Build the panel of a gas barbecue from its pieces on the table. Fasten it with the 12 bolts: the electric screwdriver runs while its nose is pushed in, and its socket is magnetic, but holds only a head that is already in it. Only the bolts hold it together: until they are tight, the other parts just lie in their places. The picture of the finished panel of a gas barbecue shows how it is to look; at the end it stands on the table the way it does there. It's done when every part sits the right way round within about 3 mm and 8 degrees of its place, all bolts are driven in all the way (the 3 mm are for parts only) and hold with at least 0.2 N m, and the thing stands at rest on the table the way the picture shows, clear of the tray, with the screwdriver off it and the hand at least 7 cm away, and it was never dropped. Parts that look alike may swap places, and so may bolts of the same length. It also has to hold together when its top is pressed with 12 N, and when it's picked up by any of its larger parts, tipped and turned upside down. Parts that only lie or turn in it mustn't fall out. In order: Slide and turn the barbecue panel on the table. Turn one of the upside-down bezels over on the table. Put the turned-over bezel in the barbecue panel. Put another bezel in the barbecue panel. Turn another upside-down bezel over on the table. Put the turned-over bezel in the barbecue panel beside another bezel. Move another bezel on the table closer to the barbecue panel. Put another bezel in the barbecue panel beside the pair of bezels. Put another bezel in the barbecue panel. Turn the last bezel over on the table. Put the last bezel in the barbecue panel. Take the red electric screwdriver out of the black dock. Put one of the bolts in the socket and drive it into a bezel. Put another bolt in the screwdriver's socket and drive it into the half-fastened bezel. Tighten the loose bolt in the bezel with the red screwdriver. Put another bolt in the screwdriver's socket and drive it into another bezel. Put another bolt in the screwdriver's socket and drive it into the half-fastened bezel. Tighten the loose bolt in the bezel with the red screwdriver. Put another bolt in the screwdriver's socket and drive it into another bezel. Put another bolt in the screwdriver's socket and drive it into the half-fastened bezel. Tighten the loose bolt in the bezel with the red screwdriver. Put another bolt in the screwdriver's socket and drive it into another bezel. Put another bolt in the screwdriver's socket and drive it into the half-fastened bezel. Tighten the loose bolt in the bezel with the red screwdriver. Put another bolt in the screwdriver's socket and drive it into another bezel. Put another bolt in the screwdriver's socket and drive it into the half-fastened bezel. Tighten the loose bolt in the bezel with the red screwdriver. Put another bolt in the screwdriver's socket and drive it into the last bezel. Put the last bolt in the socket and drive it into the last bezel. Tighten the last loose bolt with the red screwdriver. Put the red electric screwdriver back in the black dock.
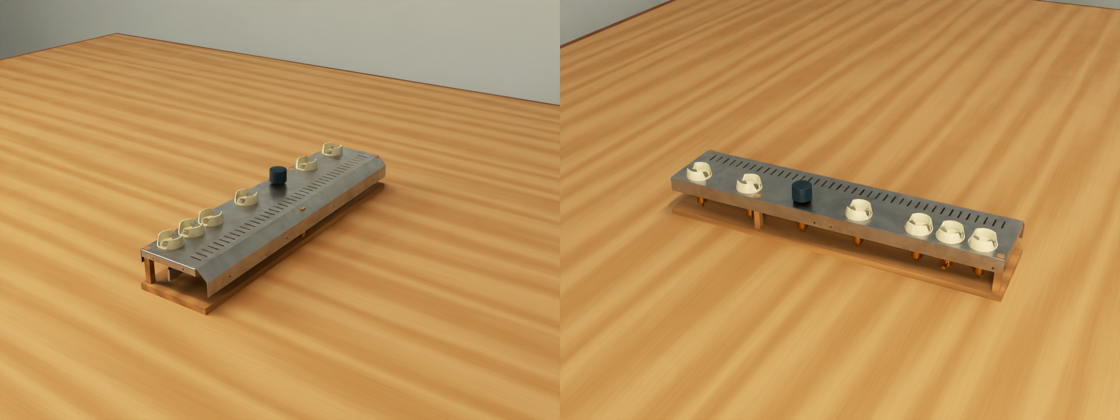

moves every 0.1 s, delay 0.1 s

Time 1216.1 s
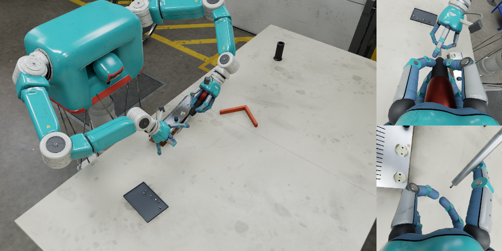C544 R489753489554579529547501412006t500490609i577500621m500509609r420500620e400707434 L511727508442563449426433501022t500519621i518500621m500483621r482500621e530667601

Ri494500503 Lt499479487i471505480m495527481r533504476
Ri494500503 Lt499479488i471505480m495527481r533504477
Ri494500503 Lt499479488i471505480m495528481r532504477
Lt499479488i471505480m495528481r532504477
